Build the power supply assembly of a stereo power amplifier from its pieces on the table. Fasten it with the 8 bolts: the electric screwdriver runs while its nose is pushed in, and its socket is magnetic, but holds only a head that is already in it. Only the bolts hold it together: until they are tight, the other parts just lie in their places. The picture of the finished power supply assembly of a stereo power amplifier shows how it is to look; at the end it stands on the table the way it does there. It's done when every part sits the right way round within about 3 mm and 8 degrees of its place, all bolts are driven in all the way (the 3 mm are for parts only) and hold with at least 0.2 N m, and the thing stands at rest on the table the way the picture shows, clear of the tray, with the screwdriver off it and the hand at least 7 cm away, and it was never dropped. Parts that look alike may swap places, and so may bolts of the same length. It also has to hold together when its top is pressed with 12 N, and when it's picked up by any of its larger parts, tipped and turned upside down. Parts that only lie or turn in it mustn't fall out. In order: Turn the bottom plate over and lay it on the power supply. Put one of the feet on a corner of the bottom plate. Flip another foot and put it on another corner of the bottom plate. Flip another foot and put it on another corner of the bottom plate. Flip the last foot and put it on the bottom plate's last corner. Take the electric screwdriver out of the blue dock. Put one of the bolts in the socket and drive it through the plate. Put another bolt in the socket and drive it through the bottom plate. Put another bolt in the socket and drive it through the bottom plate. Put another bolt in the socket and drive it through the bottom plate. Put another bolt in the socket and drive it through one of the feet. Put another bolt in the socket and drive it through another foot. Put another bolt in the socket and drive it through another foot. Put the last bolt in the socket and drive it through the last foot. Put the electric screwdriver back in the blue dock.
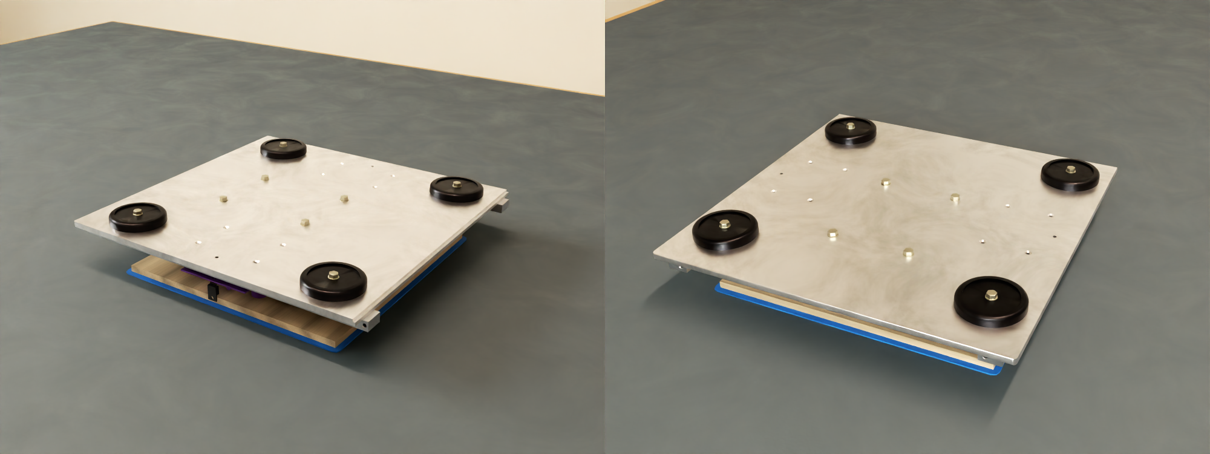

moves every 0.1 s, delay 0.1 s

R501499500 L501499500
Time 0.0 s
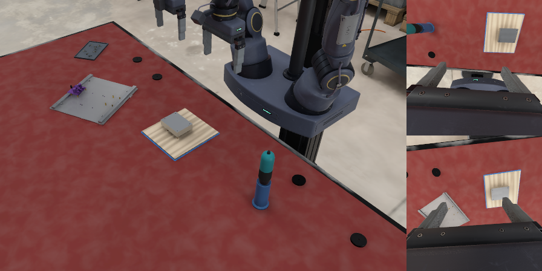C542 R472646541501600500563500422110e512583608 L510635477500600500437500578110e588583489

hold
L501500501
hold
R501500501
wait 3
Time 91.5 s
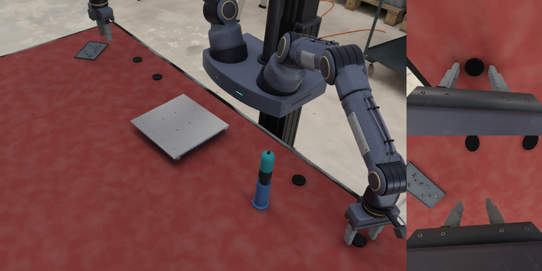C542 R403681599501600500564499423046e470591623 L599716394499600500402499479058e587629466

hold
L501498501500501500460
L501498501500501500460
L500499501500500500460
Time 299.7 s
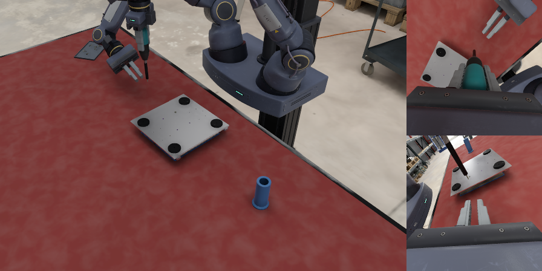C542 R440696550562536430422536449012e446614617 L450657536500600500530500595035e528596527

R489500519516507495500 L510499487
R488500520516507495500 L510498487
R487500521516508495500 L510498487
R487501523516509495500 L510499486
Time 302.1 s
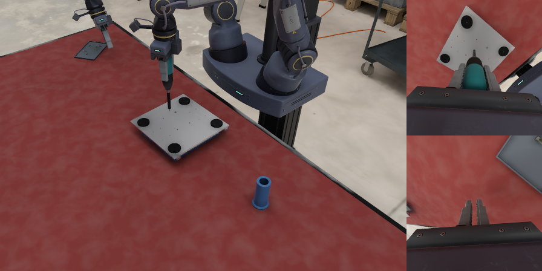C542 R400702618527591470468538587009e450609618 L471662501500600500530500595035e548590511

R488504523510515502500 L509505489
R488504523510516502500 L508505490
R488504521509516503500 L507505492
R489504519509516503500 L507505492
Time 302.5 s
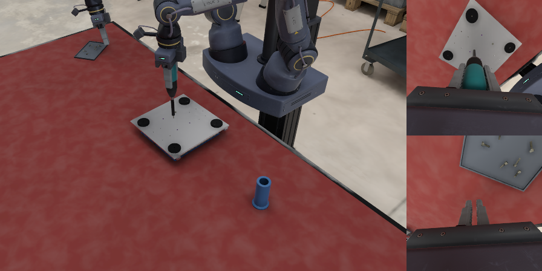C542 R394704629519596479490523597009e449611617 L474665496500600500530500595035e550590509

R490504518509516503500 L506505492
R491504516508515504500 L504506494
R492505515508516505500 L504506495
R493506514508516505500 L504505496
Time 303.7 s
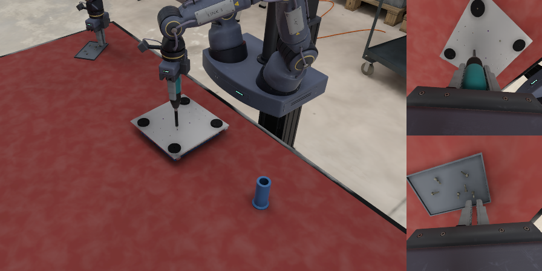C542 R385713644500600500540500591009e445618608 L477672491500600500530500595035e551591507

hold
hold
hold
hold
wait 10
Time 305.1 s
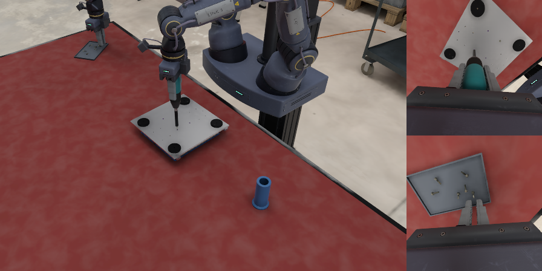C542 R385713644500600500540500592009e445618608 L477672491500600500530500595035e551591507

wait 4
L501500500
L502502500
L502502500
L501501500
L501500500
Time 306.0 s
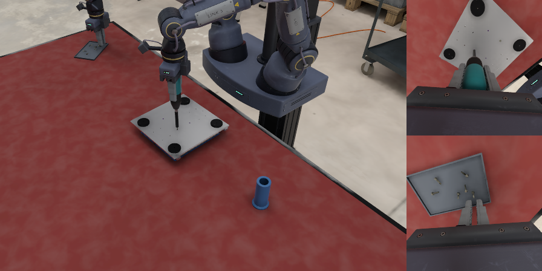C542 R385713644500600500540500592009e445618608 L477673491500600500530500595035e551591507

L502500500
hold
L501498501
L500498501
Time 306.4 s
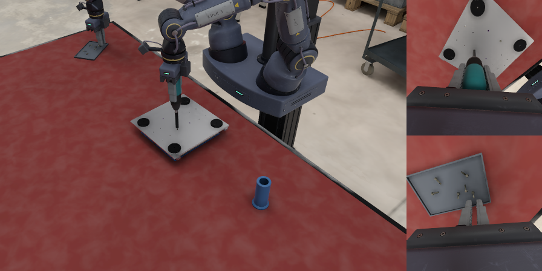C542 R385713644500600500540500592009e445618608 L477674491500600500530500595035e551591507

L499498500
L500498499
L502498500
hold
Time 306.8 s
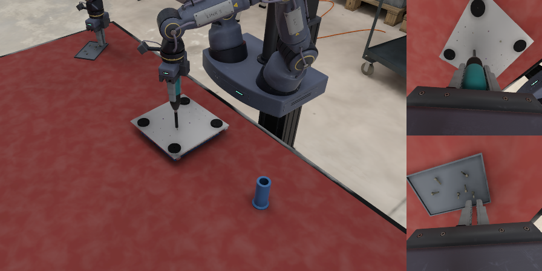C542 R385713644500600500540500592009e445618608 L477673491500600500530500595035e550591507

L502499501
hold
L501499501
hold
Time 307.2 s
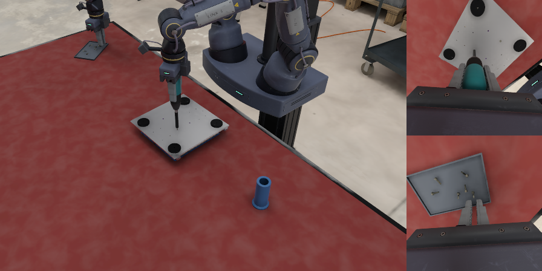C542 R385713644500600500540500592009e445618608 L477674491500600500530500595035e551591507

hold
hold
hold
hold
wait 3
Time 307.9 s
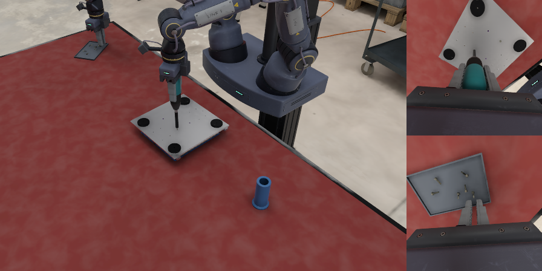C542 R385713644500600500540500592009e445618608 L477674491500600500530500595035e551591507

hold
hold
hold
hold
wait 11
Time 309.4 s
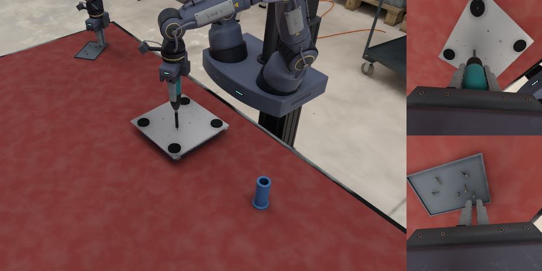C542 R385713644500600500540500592009e445618608 L477674491500600500530500595035e551591507

hold
hold
hold
hold
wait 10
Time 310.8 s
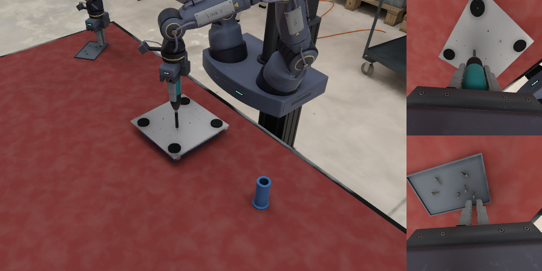C542 R385713644500600500540500592009e445618608 L477674491500600500530500595035e551591507

hold
hold
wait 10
R500501500500499500500 L502500500
R498504501500498500500 L502501499
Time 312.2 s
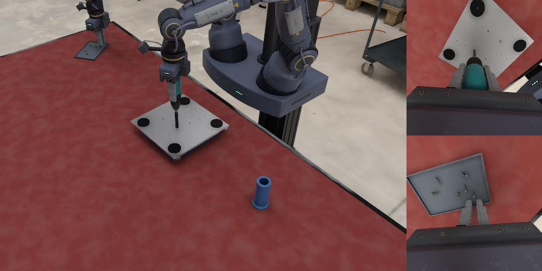C542 R385713644500600500540500592009e445618608 L477674491500600500530500595035e551591507

R498506501500497500500 L502501499
R499506501500497501500 L501501499
R499504501500498501500 L501501500
R500503501500499500500 L501501500
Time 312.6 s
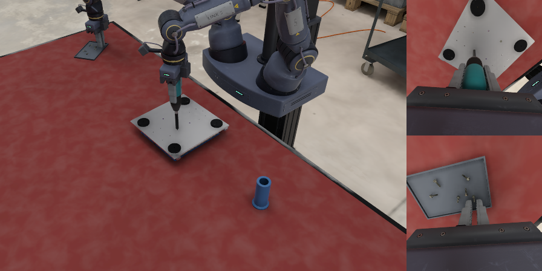C542 R384716644500600500537500593009e444620609 L477675491500600500530500595035e550591507

R500502501 L501501500
R501502500500500500491 L501503499
L501504500
R502501499 L501504500
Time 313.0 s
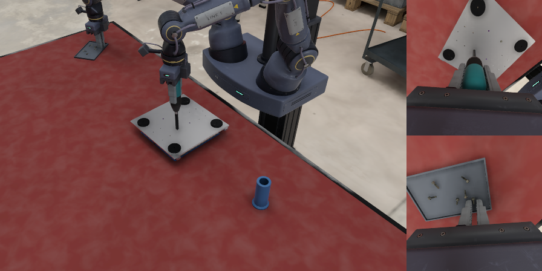C542 R383717645500600500536500593009e443621609 L477675491500600500530500595035e550591507

L501504500
hold
hold
hold
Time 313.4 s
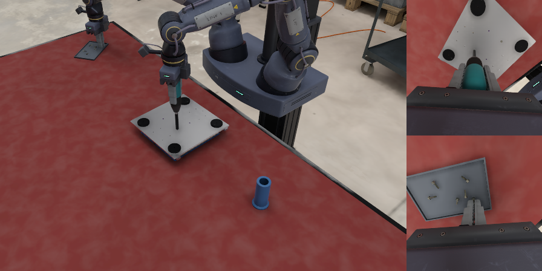C542 R383717645500600500536500593002e443621609 L477676491500600500530500595035e550591507

hold
hold
hold
hold
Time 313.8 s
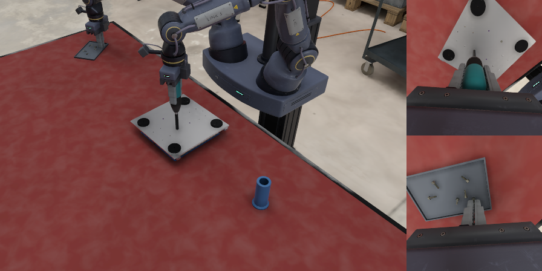C542 R383717645500600500536500593002e443621609 L477676491500600500530500595035e550591507

hold
hold
hold
hold
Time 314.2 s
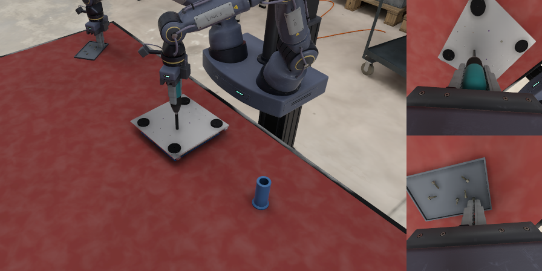C542 R383717645500600500536500593002e443621609 L477676491500600500530500595035e550591507

hold
hold
hold
hold
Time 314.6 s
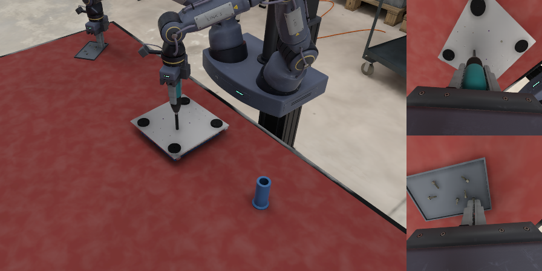C542 R383717645500600500536500593002e443621609 L477676491500600500530500595035e550591507

hold
hold
hold
hold
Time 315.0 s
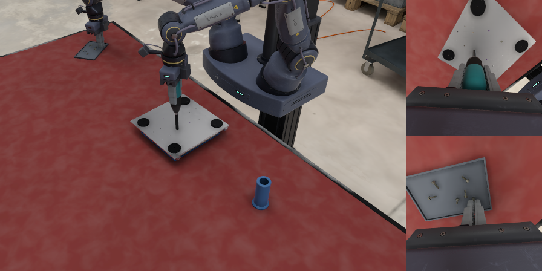C542 R383717645500600500536500593002e443621609 L477676491500600500530500595035e550591507

hold
R501497499
R501490499 L501503500
R501485499499498500500 L501504500
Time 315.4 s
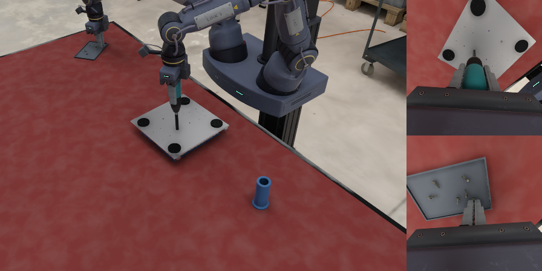C542 R383716644500600500536500593002e443621609 L477676491500600500530500595035e550591507

R502486498497495499500
R503489495495491498500
R506490492493487497500 L501504501
R508490489491485497500
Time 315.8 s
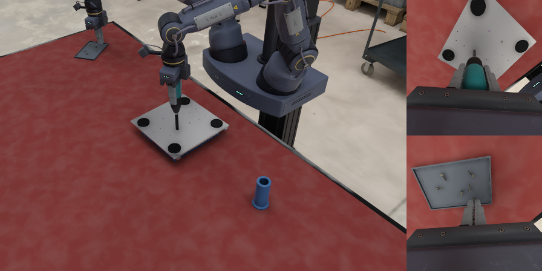C542 R384711643503600495526504596002e444618611 L477676491500600500530500595035e550592507

R509491486490484498500 L502503501
R510493484490484498500
R511493482490484499500
R512494480490484499500
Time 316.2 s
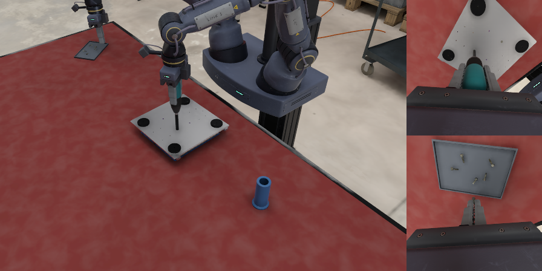C542 R388707637509598482503518598002e445616616 L477677491500600500530500595035e550591507

R514494479490485499500
R515494477489485500500
R516495475489485501500 L501503500
R518495473489485501500e506493499
